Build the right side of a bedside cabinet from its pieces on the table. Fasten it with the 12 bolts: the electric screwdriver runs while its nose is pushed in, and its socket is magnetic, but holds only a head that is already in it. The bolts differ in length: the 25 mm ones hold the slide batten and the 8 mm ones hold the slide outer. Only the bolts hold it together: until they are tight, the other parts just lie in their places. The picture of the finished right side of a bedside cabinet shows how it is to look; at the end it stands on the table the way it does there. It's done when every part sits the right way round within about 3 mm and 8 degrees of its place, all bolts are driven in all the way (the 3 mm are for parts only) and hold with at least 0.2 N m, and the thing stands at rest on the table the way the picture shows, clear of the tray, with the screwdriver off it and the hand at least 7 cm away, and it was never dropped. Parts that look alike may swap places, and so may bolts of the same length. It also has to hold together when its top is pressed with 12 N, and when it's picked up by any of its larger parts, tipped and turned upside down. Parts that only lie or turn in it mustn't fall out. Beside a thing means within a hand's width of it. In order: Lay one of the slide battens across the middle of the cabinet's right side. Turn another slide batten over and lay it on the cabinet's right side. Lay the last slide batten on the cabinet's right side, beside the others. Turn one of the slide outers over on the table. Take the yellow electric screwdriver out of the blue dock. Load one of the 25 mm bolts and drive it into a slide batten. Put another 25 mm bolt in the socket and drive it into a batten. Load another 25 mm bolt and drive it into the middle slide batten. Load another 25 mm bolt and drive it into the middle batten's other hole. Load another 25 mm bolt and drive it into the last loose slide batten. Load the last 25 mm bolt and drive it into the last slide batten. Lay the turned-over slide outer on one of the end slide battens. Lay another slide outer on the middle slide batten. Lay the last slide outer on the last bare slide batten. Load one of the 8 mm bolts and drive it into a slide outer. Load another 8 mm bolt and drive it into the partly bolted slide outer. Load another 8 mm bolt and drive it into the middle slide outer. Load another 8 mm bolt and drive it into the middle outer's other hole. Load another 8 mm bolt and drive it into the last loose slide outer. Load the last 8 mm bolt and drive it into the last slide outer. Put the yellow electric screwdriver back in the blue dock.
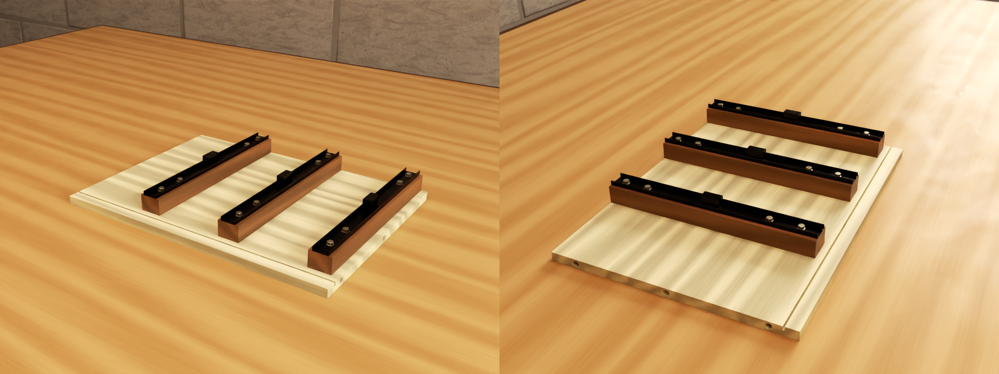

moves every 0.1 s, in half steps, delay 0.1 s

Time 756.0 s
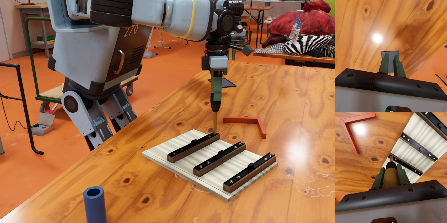C522 R532582479501600499496499400032e466512441 L567583610500600500400500506014e542541682

hold
hold
hold
hold
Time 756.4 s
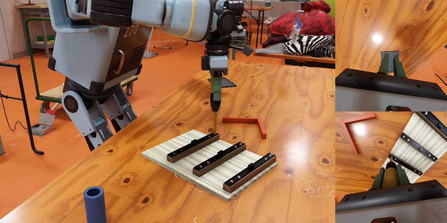C522 R532582479501600499496499400032e466512441 L567583610500600500400500506014e542541682

hold
hold
hold
hold
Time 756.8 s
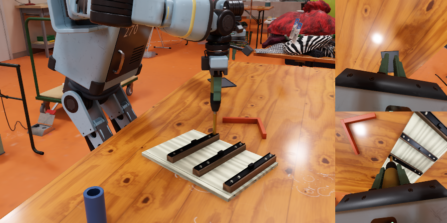C522 R532582479501600499496499400032e466512441 L567583610500600500400500506014e542541682

hold
hold
hold
hold
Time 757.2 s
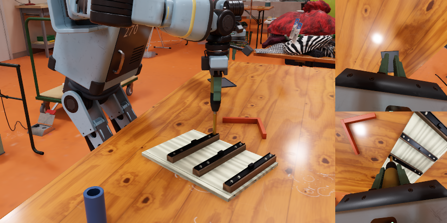C522 R532582479501600499496499400032e466512441 L567583610500600500400500506014e542541682

hold
hold
hold
hold
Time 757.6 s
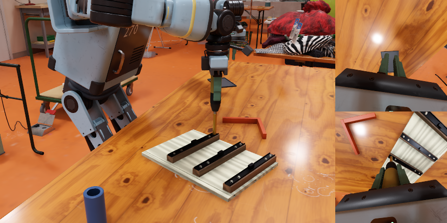C522 R532582479501600499496499400032e466512441 L567583610500600500400500506014e542541682

hold
hold
hold
hold
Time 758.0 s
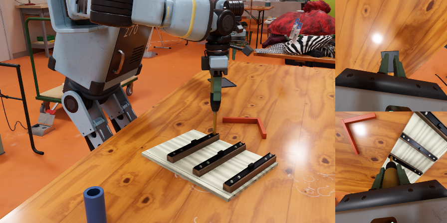C522 R532582479501600499496499400032e466512441 L567583610500600500400500506014e542541682

hold
hold
hold
hold
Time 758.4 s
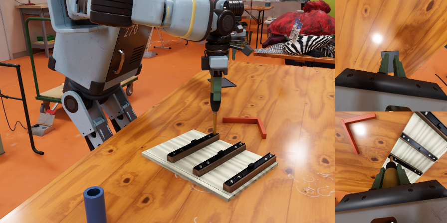C522 R532582479501600499496499400032e466512441 L567583610500600500400500506014e542541682

hold
hold
hold
hold
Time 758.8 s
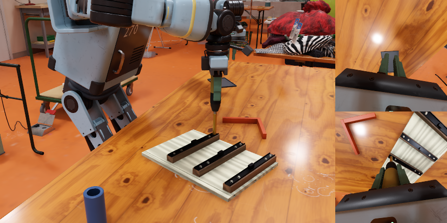C522 R532582479501600499496499400032e466512441 L567583610500600500400500506014e542541682

hold
hold
hold
hold
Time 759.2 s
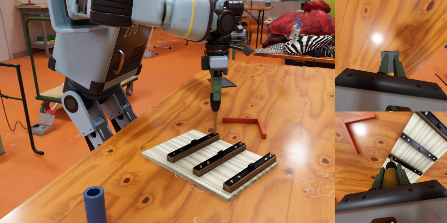C522 R532582479501600499496499400032e466512441 L567583610500600500400500506014e542541682

hold
hold
hold
hold
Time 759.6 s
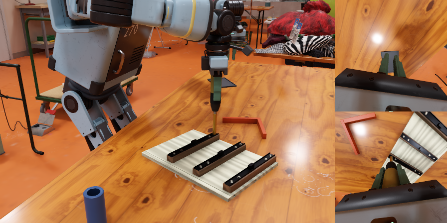C522 R532582479501600499496499400032e466512441 L567583610500600500400500506014e542541682

hold
hold
hold
hold
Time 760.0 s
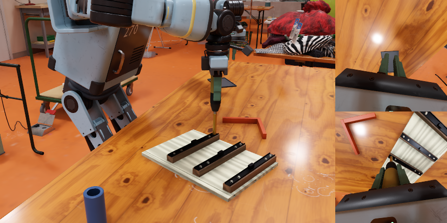C522 R532582479501600499496499400032e466512441 L567583610500600500400500506014e542541682

hold
hold
hold
hold
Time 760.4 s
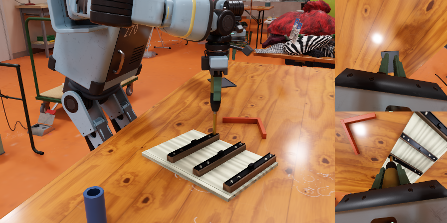C522 R532582479501600499496499400032e466512441 L567583610500600500400500506014e542541682

hold
hold
hold
hold
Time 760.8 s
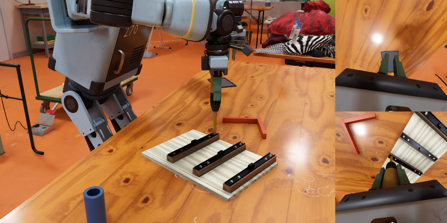C522 R532582479501600499496499400032e466512441 L567583610500600500400500506014e542541682

hold
hold
hold
hold
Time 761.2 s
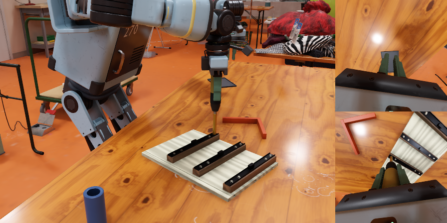C522 R532582479501600499496499400032e466512441 L567583610500600500400500506014e542541682

hold
hold
hold
hold
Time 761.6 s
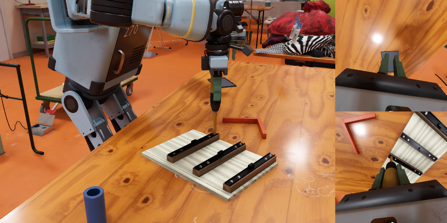C522 R532582479501600499496499400032e466512441 L567583610500600500400500506014e542541682

hold
hold
hold
R498518499
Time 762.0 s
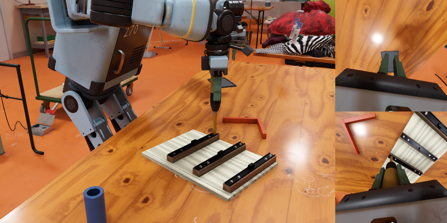C522 R532582479501600499496499400032e466512441 L567583610500600500400500506014e542541682

R498510499e500498500
R498502499
R500496500
R501496503
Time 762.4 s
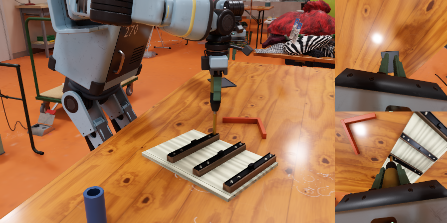C522 R531582479501600500496500400032e466512440 L567583610500600500400500506014e542541682

R505498508494500506500
R512500514487500513500
R520502521483500520500
R525504524478500524500
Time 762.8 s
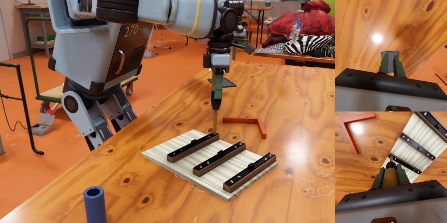C522 R533581480497600495496495400032e471511443 L567583610500600500400500506014e542541682

R526506527476500525500 L500502500
R526508527477500523500
R520502521481500519500
R515490514487500513500
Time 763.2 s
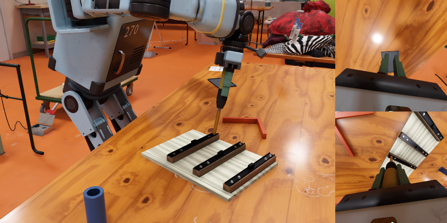C522 R538583486478595477498476403032e488510457 L567583610500600500400500506014e542541682

R508470507493500508500
R501456498
R484454476501500498500
R466456456505500496500e452468452
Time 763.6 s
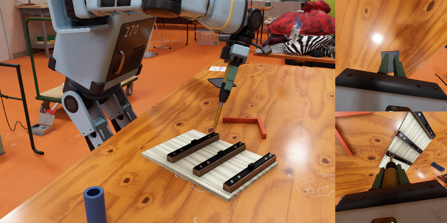C522 R540578487472592471500470405032e493508462 L567583610500600500400500506014e542541682

R451466438506500494500
R444474426506500494500
R442480423506500494500
R442480423506500494500
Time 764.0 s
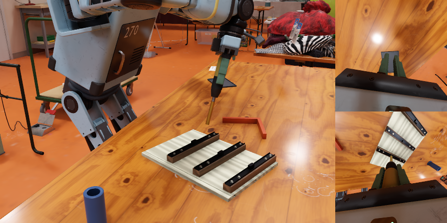C522 R531570475476594475499474404032e479503449 L567583610500600500400500506014e542541682

R440482422506500494500e408494451
R441482420506500494500
R440482422507500497500
R443478424506502494500
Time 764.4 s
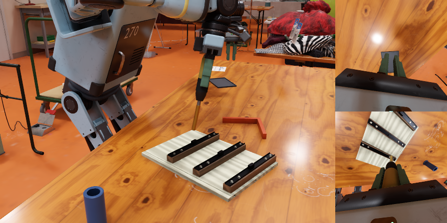C522 R518566457481596479498478402032e458502438 L567583610500600500400500506014e542542682

R442480423506502494500e407504479
R440480422506500494500
R440478422506500494500
R438480421506500494500
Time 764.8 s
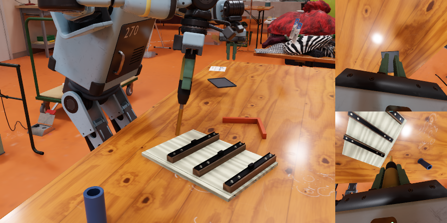C522 R505562440485598484497483401032e437504433 L567583610500600499400500506014e542541682

R440480422506500494500
R439480423506500494500
R439478423506500494500
R440476422506500494500
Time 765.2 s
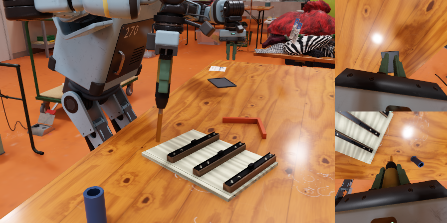C522 R491558423490599489496489401032e420508433 L567583610500600500400500506014e542541682

R441476420506500494500
R441478420505500496500
R441478420503500495500
R441478420504500493500
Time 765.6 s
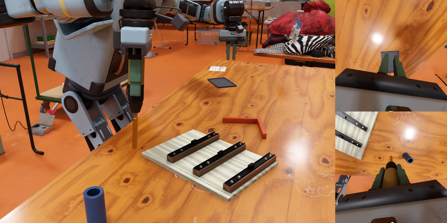C522 R478553406494600494496494400032e410511435 L567583610500600500400500506014e542541682

R442476423506500494500
R445478425506502494500
R455492435503500495500
R464508450502500497500
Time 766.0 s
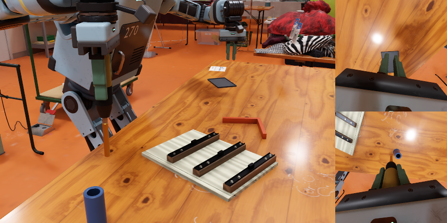C522 R465549389499600499495499400032e406512436 L567583610500600500400500506014e542541682

R482520472501500498500
R495524490
R500516500
hold
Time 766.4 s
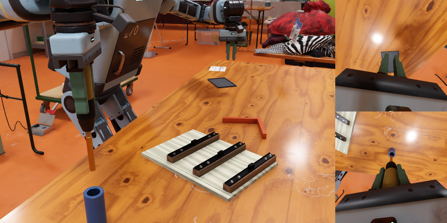C522 R460553382501600500495500400032e406512436 L567583610500600500400500506014e542541682

hold
hold
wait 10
R500504500
R498520499
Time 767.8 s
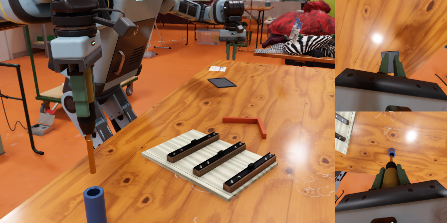C522 R460553382501600500495500400032e406512436 L567583610500600500400500506014e542541682

R495536497
R495544497
R498546499
R500546500
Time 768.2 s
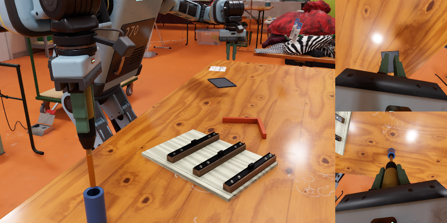C522 R459562381501600500495500400032e405514436 L567583610500600500400500506014e542541682

R503546499
R503544499
R500546500
R499548502
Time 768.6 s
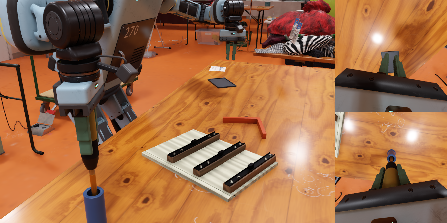C522 R460572381501600500495500400032e405515436 L567583610500600500400500506014e542541682

R500544500
R500540500
R500534500
R500526500
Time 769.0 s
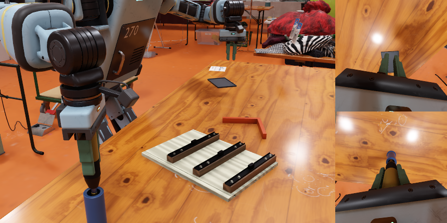C522 R460583381501600500495500400032e406516436 L567583610500600500400500506014e542541682

R500518500
R500514500
R500510500
hold
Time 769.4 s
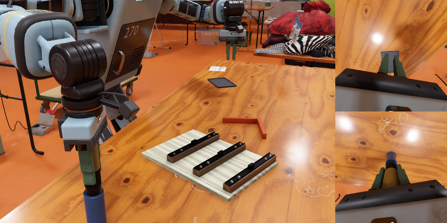C522 R459587381501600500495500400032e406517435 L567583610500600500400500506014e542541682

hold
R502500501
hold
R502502501501500498528
hold
R500502500500500500500
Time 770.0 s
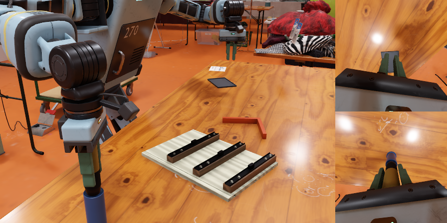C522 R460587381501600500495500400045e406517435 L567583610500600500400500506014e542541682

R500500500
hold
R500490500
R500474500
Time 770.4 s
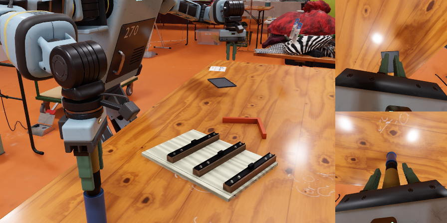C522 R460587381501600500495500400060e406517435 L567583610500600500400500506014e542541682

R500454500
R500438500
R500430500
R500428500
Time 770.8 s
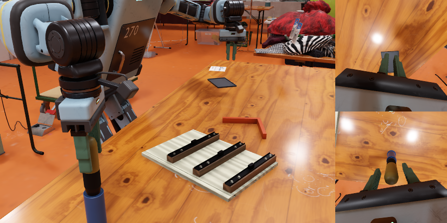C522 R460576381501600500495500400060e405516436 L567583610500600500400500506014e542541682

R499430502
R500436500
R500450500
R500468500
